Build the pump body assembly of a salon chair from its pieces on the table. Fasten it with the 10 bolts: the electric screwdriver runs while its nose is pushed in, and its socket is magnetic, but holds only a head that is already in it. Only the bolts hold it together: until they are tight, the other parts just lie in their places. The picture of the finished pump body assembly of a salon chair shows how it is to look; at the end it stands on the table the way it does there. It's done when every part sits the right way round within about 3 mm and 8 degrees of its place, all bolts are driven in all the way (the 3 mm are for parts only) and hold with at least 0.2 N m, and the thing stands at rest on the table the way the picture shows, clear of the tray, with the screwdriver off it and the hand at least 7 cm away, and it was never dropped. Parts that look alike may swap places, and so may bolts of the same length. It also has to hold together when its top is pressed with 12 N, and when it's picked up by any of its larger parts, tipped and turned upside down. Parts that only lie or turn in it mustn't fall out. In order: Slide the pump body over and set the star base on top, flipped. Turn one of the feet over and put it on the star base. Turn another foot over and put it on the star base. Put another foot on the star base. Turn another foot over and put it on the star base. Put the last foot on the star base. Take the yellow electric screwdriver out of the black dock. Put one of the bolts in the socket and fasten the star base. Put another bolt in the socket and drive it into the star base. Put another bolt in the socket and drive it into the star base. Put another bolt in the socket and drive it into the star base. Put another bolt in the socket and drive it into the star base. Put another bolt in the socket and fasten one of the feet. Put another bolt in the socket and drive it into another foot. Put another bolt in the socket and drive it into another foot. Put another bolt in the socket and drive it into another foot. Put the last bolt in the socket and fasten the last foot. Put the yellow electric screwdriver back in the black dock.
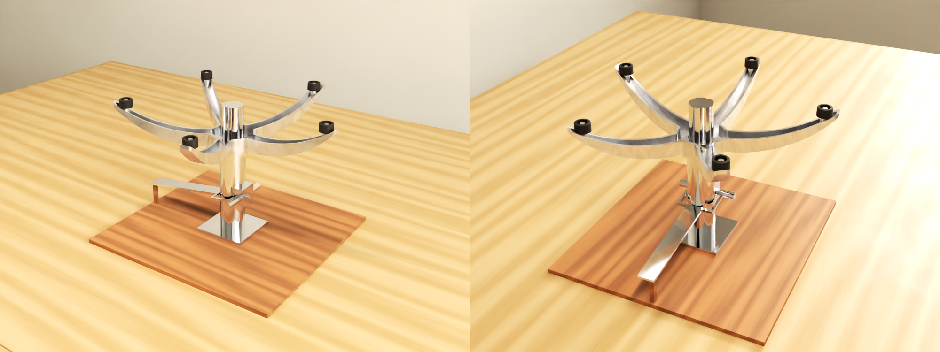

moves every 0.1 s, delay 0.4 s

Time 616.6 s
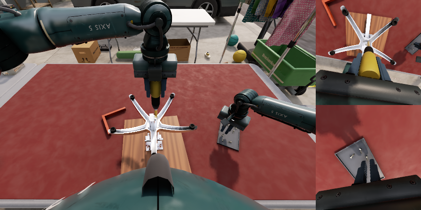C548 R583645336499600500422500563009e619565275 L501578328500600498600500499034e429526308 E500547

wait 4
Le502523504
hold
L499504501
hold
L500503500500500501500
hold
hold
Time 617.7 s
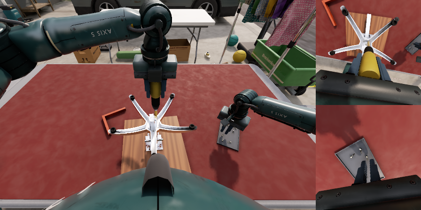C548 R583645336499600500422500563009e619565275 L501579328500600499600500499034e430532309 E500547

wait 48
R500501500
R501503500 L499502500
R502506501500501500500 L499500500
R503509501 L499497500
R503511500500501500500 L499496500
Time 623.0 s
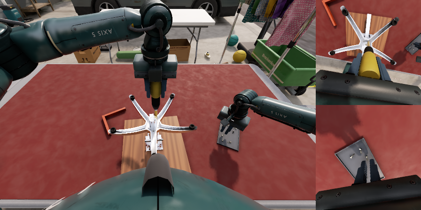C548 R583645336499600500422500563009e619565275 L501579328500600498600500499034e430532309 E500547

R501510500500501500500 L499495500
R500508500 L499494500
R500506500 L500496499
R500504500
R499502500
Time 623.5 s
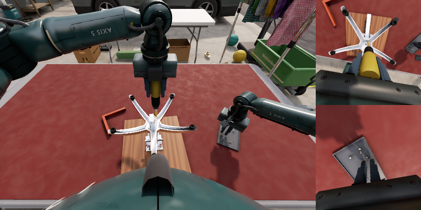C548 R584649336499600499423500564009e619567275 L501578328500600498600500499034e430532308 E500547

R499501500 L500499500
R500501500
R500501500500500500490
R500500500
hold
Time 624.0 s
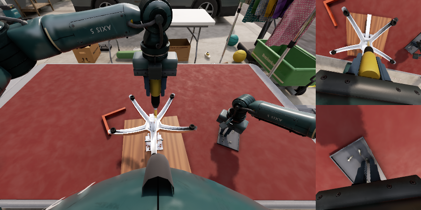C548 R584651336499600499423500564009e618568275 L501577328499600499600501499034e430531308 E500547

hold
hold
hold
hold
hold
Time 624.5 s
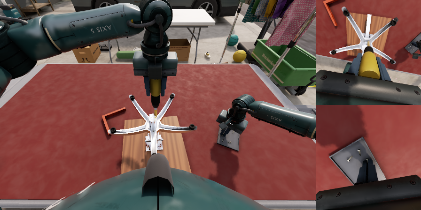C548 R584652336499600499423500564002e618568275 L501577328499600498600501499034e430531308 E500547

R500499500
R500497499
R500494499
R500491499
R500491500
R501495500
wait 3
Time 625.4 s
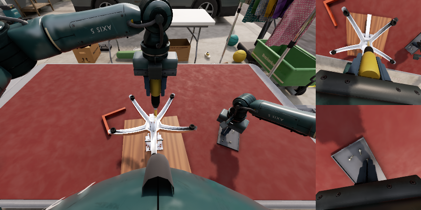C548 R584650335499600500423500564002e618567275 L501577328499600498600501499034e430531308 E500547

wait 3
R499497500500501501500 L500498500
R497493501500502503500 L500495501
R494485501499505508500 L500489501
R490478501498508513500 L500483501
R485469502497512519500 L500476500
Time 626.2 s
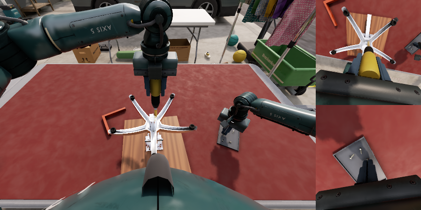C548 R584648335499600499423500564002e619567275 L501577328499600498600501499034e430531308 E500547

R481462503496515525500 L500471499
R477456504494518530500 L502467499e504473495
R476452504492518532500 L504468500
R474452503490517533500 L509471501
R469455502488516532500 L515478503e517483497
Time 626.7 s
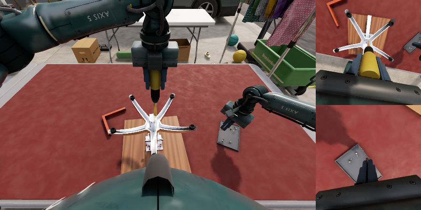C548 R579637336476597498436486575002e622564272 L501569329499600498600501499034e431528308 E500547

R463462502487514531500 L525486505e525480496
R457470502487512529500 L534493507501500499500
R453479501487509527500 L537498507
R449484499486507525500 L535500507
R450486498487506523500 L529499506
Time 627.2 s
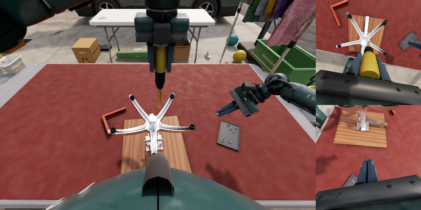C548 R564612338427569500475474593002e625563267 L506554329499600498600501499034e436517306 E500547

R454488497489505519500 L520499504501500500500
R461491496492503515500 L511499502
R467492495494502511500e492511504
R474493495496501506500
R480495494499501503500
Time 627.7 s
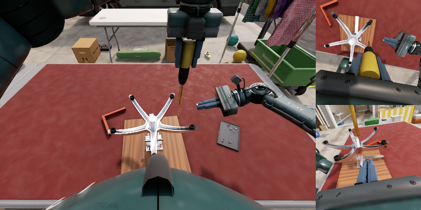C548 R539602338404529500498492600002e620572269 L523554332500600498600500499034e454514305 E500547

R486497494
R491498496500500500500
R495498498
hold
hold
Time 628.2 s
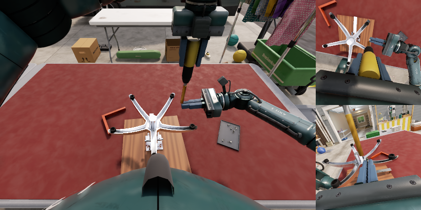C548 R525598336401515502502500600002e616577271 L525553333500600499600500499034e457513305 E500547

hold
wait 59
R501499498495500500500
R502497497490500500500
R503495496487500500500
R504495496486500500500
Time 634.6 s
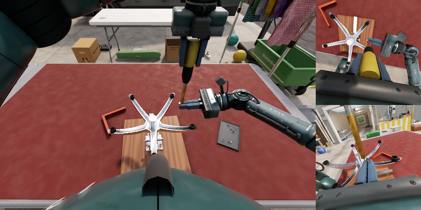C548 R523598335401516501501500600002e615578271 L525553333500600499600500499034e457513305 E500547

R504495497490500500500
R502497498
R500497499
hold
hold
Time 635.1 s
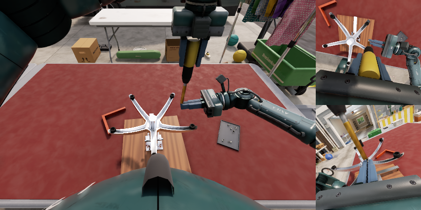C548 R524596334401516499502519598002e617576271 L525553333500600499600500499034e457513305 E500547

hold
R500499500500500501500
hold
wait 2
R500499499
hold
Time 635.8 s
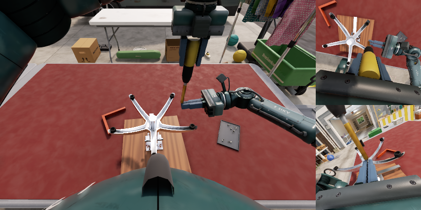C548 R524595333401516498501521598002e617575271 L525553333500600500600500499034e457513305 E500547

R501500498
R501499498502500500500
R501499498506500500500
R500499500511500500500 L500500500500501500500
R500500502513500501500 L499500500501504500500
R500500503512500501500 L499500500501509501500
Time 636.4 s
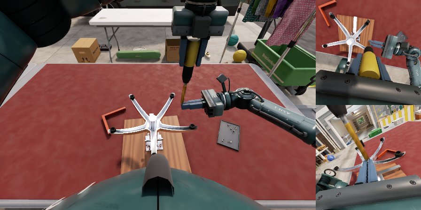C548 R525595333401515498501520598002e617575270 L525553333500600499600500499034e457513305 E500547

R501500502508500500500 L499499500501516501500
L499498500500522501500
R501500501501500500500 L499498500500526500500
R500500502 L499499500500528500500
L499499500500528501500
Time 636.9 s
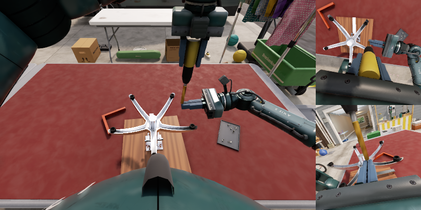C548 R525595333401515501502502600001e617577269 L525553333500600499599500490034e457514305 E500547

L499499499500529501500
L499499499499529500500
L498499499499529500500
L498499500499528500500
L499499500499527501500
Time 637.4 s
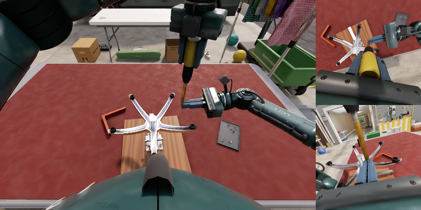C548 R525595334401515502502500600001e617577269 L524553333500600500583500445034e457515305 E500547

L500499500499526501500
L500499500499519501500
L500499499499505500500
L500499499499495500500
R500501500 L501499499499493500500
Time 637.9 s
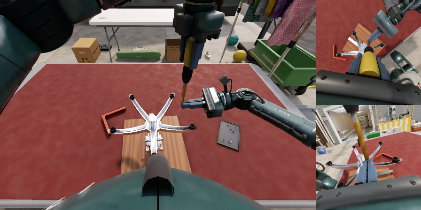C548 R525595334401515502502500600001e617577269 L524553333500600500545500411034e457516306 E500547

R500502500 L501499499499495500500
L500498499499497500500
L500498499
hold
hold
